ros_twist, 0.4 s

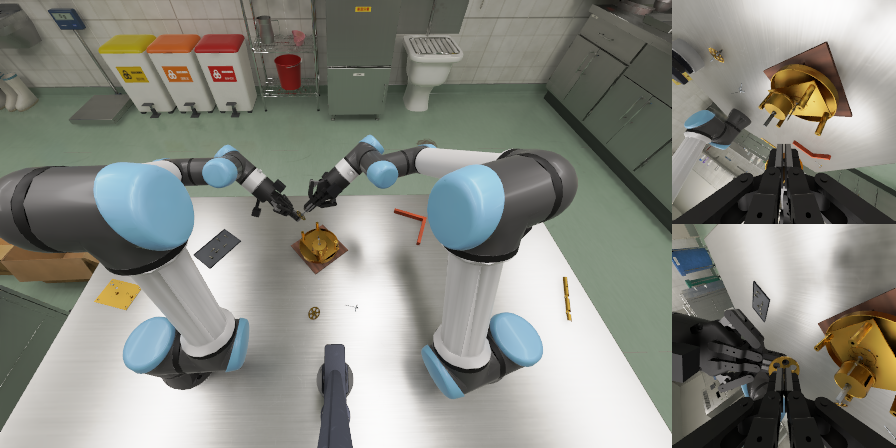R 495 76 181, -38 73 -57, -15 -65 -74, 1. L 472 132 160, -35 -71 -61, 87 1 -50, 1. Camera -86 -1 856, 60 -1 -80, -2 -100 0

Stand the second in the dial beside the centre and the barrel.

right_twist: {linear: {x: 0.000, y: 0.000, z: 0.000}, angular: {x: 0.00, y: 0.00, z: 0.00}}
right_gripper: {position: 0.000}
left_twist: {linear: {x: 0.000, y: 0.000, z: 0.000}, angular: {x: 0.00, y: 0.00, z: 0.00}}
left_gripper: {position: 0.016}
